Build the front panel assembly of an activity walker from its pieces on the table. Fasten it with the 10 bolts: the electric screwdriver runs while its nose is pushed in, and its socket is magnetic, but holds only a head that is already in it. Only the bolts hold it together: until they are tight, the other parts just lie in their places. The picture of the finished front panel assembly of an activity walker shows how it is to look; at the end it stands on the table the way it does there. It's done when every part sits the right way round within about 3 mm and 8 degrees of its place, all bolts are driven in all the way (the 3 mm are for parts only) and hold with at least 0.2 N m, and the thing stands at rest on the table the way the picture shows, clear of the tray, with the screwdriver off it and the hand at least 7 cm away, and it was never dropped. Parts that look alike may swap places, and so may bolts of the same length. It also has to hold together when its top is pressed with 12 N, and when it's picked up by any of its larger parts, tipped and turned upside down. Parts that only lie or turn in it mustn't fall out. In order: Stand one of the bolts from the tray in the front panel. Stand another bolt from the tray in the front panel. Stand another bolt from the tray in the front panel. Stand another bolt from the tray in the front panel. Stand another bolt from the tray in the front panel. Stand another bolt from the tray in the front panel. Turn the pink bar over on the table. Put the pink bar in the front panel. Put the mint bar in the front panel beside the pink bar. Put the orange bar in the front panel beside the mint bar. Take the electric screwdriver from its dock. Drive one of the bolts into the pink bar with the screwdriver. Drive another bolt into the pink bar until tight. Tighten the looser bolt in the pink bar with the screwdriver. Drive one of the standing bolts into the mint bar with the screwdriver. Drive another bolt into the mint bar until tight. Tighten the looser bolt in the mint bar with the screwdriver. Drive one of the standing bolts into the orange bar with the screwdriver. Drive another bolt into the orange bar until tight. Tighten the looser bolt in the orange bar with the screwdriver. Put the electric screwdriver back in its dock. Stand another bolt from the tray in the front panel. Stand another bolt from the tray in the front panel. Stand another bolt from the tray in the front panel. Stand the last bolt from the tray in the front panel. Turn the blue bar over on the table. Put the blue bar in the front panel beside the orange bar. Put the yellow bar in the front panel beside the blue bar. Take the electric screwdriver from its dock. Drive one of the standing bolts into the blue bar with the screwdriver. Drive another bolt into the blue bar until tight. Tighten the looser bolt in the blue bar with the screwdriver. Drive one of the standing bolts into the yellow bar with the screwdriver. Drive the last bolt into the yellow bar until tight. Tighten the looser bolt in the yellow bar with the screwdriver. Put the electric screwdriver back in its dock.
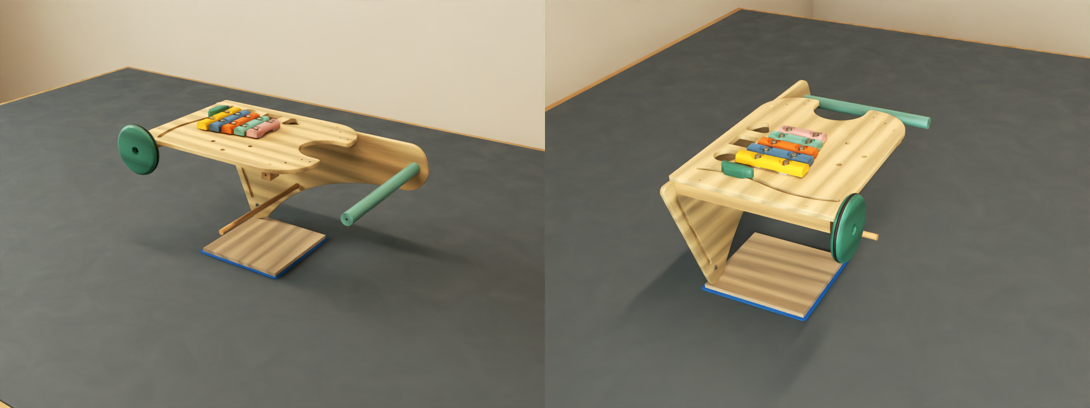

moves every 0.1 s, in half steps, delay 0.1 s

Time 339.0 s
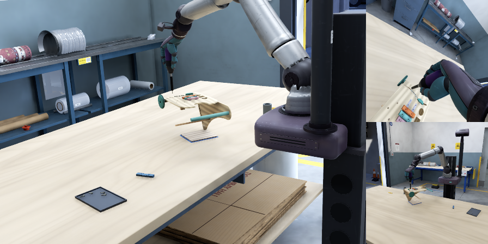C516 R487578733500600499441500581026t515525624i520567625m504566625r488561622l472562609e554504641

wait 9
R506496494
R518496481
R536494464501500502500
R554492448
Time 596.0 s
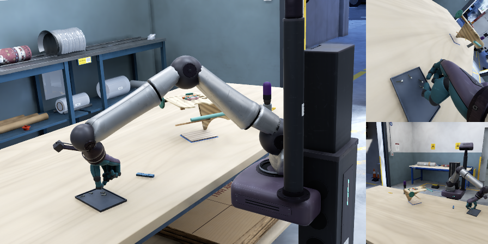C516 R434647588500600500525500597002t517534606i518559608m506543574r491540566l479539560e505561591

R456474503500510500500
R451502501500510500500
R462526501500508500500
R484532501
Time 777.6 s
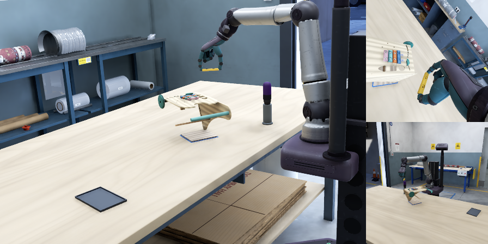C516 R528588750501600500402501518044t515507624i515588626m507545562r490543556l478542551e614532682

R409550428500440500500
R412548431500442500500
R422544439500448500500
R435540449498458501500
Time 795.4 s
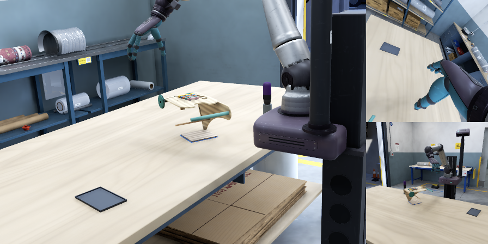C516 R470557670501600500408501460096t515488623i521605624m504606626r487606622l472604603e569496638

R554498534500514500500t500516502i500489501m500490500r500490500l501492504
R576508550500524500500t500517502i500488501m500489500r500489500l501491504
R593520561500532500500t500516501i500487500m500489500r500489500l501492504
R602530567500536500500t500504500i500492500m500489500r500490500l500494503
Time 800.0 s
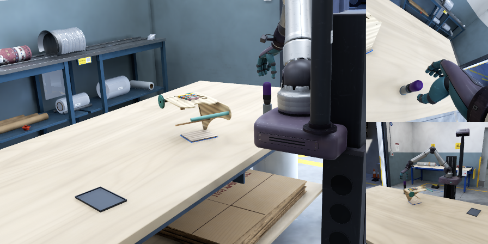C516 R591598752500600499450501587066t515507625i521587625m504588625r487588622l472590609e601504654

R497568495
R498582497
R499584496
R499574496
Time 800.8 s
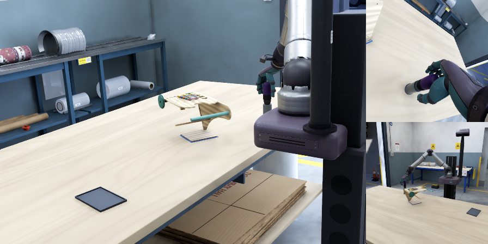C516 R591620752500600499450501587066t515507625i521587625m504588625r487588622l472590609e607512662

R499508498
hold
hold
R501498497
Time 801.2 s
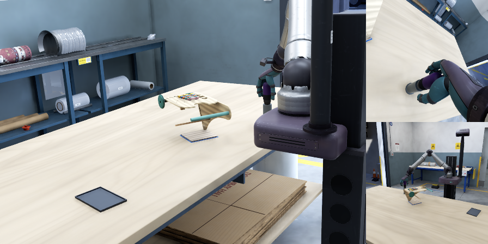C516 R591622752500600499450501587066t515507625i521587625m504588625r487588622l472590609e607513662

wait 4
R501502497
R502504496
R502506496
R502506496
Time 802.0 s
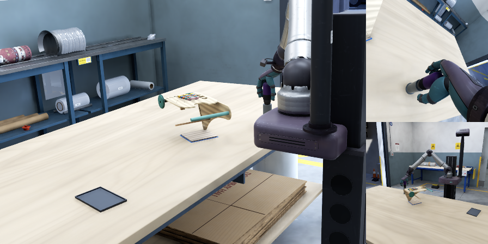C516 R591623752500600499450501587066t515507625i521587625m504588625r487588622l472590609e607513663

R501506497
R502504499
R500504500
R499504498
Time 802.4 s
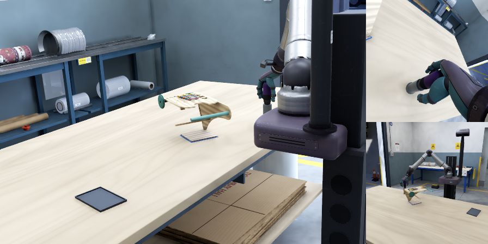C516 R591624752500600499450501587066t515507625i521587625m504588625r487588622l472590609e608514663

R501506497
R499506496
R501506497
R501504497
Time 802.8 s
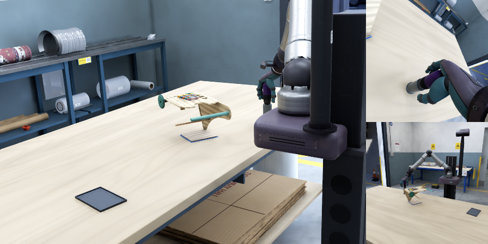C516 R591625752500600499450501587066t515507625i521587625m504588625r487588622l472590609e608515664

R501504497
R501506497
R501506497
R501508497
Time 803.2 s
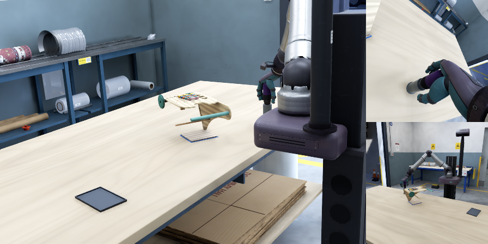C516 R591626752500600499450501587066t515507625i521587625m504588625r487588622l472590609e609515664

R501498497
hold
hold
hold
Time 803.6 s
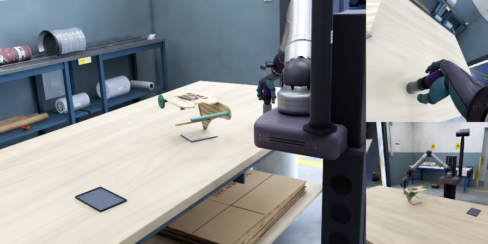C516 R591626752500600499450501587066t515507625i521587625m504588625r487588622l472590609e609515664

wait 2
Rt500504500i500495500m500495500r500496500l500496500
hold
Rm500495500r500496500l500496500
Rt500504500i500495500m500495500r500495500l500496500
Ri500495500m500495500r500495500l500495500
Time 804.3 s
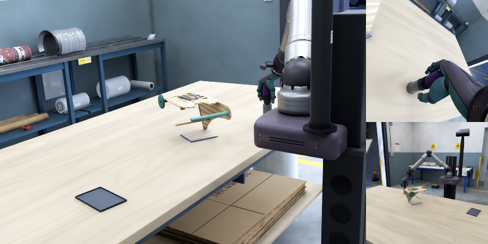C516 R591626752500600499450501587056t515511625i521582626m504582626r487583622l473584609e609515664

Rt500503500i500495500m500495500r500495500
Rt500504500i500495500m500495500r500495500l500496500
Rt500504500i500495500m500495500r500495500l500495500
Rt500504500i500495500m500495500r500494500
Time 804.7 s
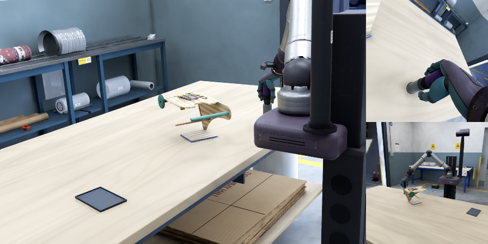C516 R591626752500600499450501587045t515515625i521575626m504575626r487577622l472578609e609515664

Rt500504500i500495500m500495500r500494500l500495500
Rt500505500i500495500m500495500r500494500l500495500
Rt500505500i500494500m500495500r500494500l500495500
Rt500505500i500494500m500495500r500494500l500495500
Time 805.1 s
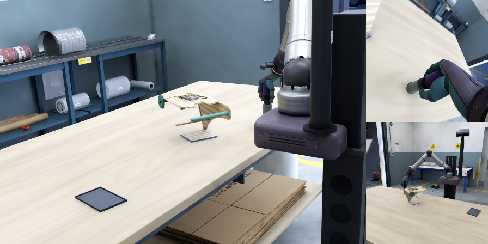C516 R591626752500600499450501587034t515520625i521569626m504569626r487570622l472572609e609515664

Rt500505500i500499500m500495500r500494500l500495500
Rt500506500m500499500r500494500l500495500
Rt500505499i500495499m500498499r500495500l500494500
Rt501518495i500487497m500494498
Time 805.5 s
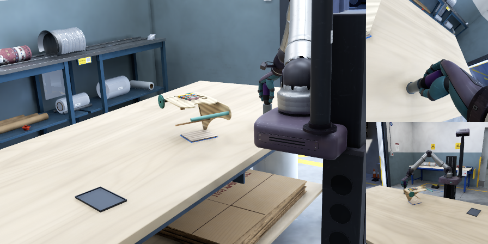C516 R591626752500600499450501587030t515523625i521569626m504568626r487563622l472567609e609515664

Rt503530489i499480494m500490496
Rt504535486i499478493m500488496
hold
Rt503535486i499477492m500488496r500498500l500498500
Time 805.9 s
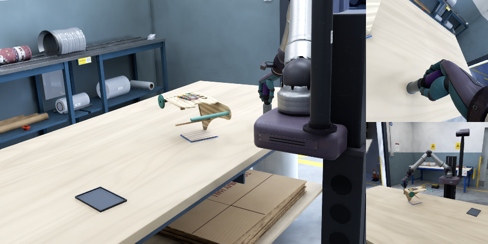C516 R591626752500600499450501587026t515526624i521567626m503566626r487560622l472562609e609515664

hold
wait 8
R499482498
R499462498
R500432500
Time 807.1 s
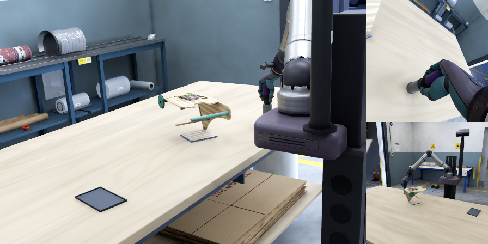C516 R591625752500600499450501587026t515526624i521567626m503566626r487559622l472561609e609515664

R502412499
R502402499
R502402499
R502412499m502488495
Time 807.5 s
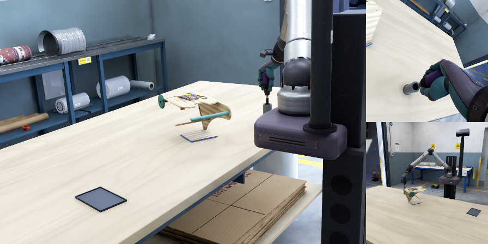C516 R591609752500600499450501587026t515526624i521567626m503566626r487559622l472561609e604507657

R501424497
R501446497
R499466496
R501482497m500488495
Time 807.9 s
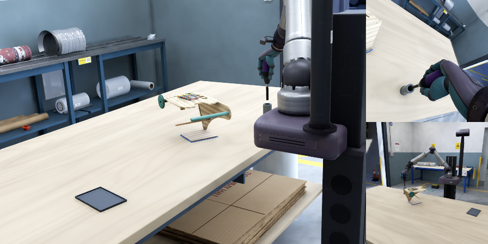C516 R591599752500600499450501587026t515526624i521567626m505566626r487559622l472561609e602504654

R501490497
hold
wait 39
R495492496
R476478492
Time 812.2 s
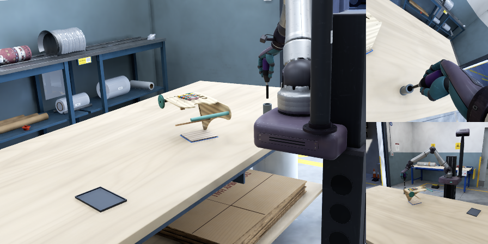C516 R591598752500600499450501587026t515526624i521567626m504566626r487559622l472561609e602504653

R451462487
R420454481500498500500
R399450478500496500500
R385452475
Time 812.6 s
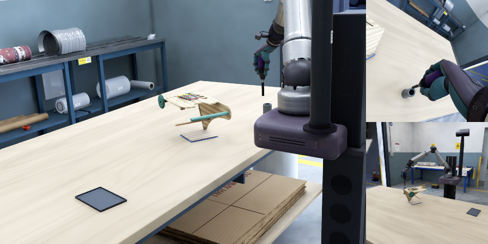C516 R584594751500600499450501587026t515526624i521567626m504566626r487559622l472561609e598501651

R381450476500496500500
R377450473
R376452472500496500500
R377456473
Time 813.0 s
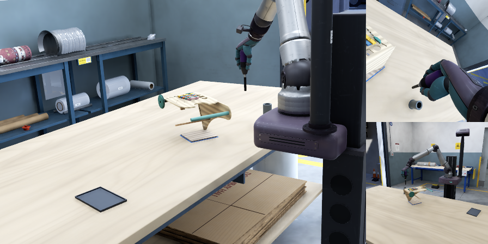C516 R564586747500600499448501586026t515526624i521567626m504566626r487559622l472561609e588497646

R377462473500496500500
R375468474500496500500
R373474474
R371480475500496500500
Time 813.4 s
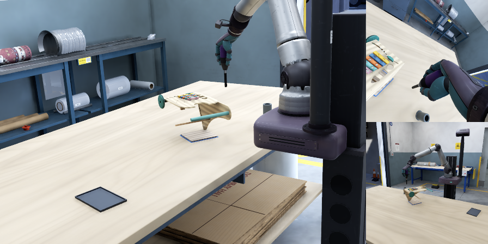C516 R542580743500600499446501584026t515526624i521567626m504566626r487559622l472561609e579496642

R371484475
R373488474500496500500m501487495
R373490471501496502500
R377494473501496502500
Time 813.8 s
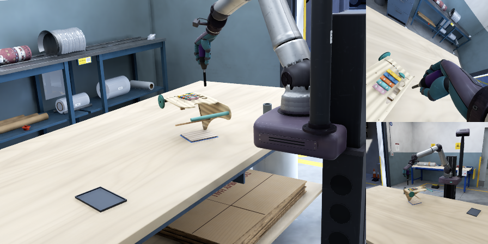C516 R517577739501600498445502583026t515526624i521567626m504566626r487559622l472561609e567498640

R384496476
R396500480500498500500
R411502482500498500500
R436506487500498500500
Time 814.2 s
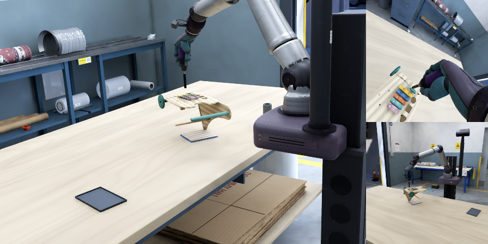C516 R497577735500600498443502582026t515526624i521567626m504566626r487559622l472561609e557502640

R458510491
R477508494
R488506496
hold
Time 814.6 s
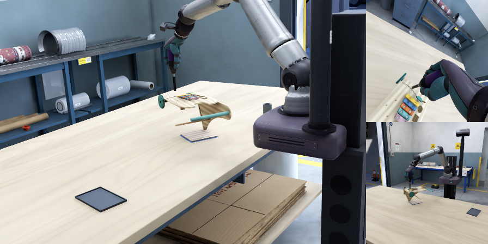C516 R490579734501600498443502582026t515526624i521567626m504566626r487559622l472561609e554504641

hold
hold
hold
hold
R502496499
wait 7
R503500498
R503504498
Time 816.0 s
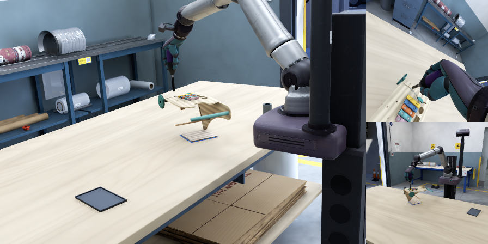C516 R489580733500600498443502582026t515526624i521567626m504566626r487559622l472561609e554505641

R503508498
R503510498
R502512496
R501512497
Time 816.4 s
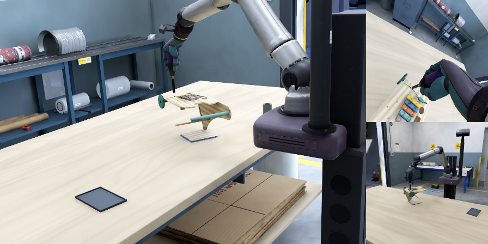C516 R489582733500600499443501582026t515526624i521567626m504566626r487559622l472561609e554505641

R501512497
R502510499
R503510498
R503508498
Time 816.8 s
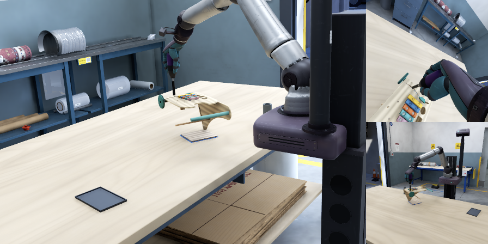C516 R489584733500600499443501582026t515526624i521567626m504566626r487559622l472561609e553505641

R501510497
R501510497
R502508499
R502510499
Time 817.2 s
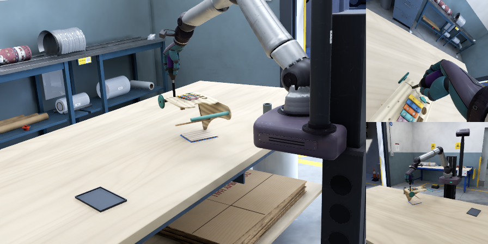C516 R489585733500600499443501582026t515526624i521566626m504566626r487559622l472561609e553505642

R502510499
Rt504535486
hold
R503508498
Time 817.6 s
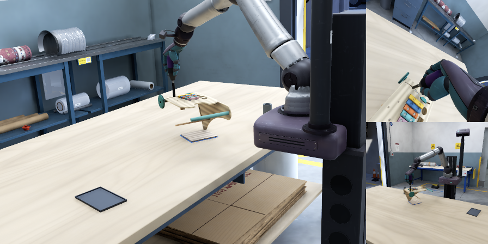C516 R489586733500600499442501582026t515526624i521566626m504566626r487559622l472561609e553506642

R504506499
R504502499
R504498499
R504498499
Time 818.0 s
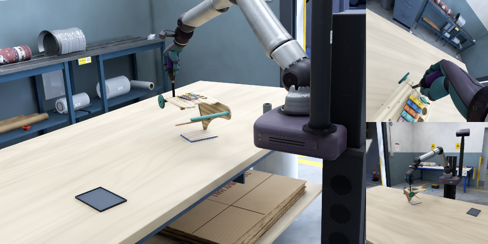C516 R489586733500600499442501582026t515526624i521566626m504566626r487559622l472561609e553506642

R504498499
hold
hold
hold
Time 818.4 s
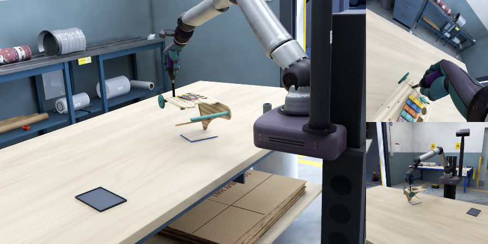C516 R489585733500600499442501582026t515526624i521566626m504566626r487559622l472561609e553506642

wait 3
R502498499
R502484499
R503466498
R513450491
R527446480
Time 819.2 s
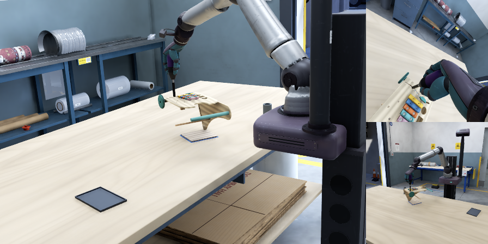C516 R489584733500600498443502582026t515526624i521566626m504566626r487559622l472561609e553505642

R540460469
R549476465
R545488466
R539494472
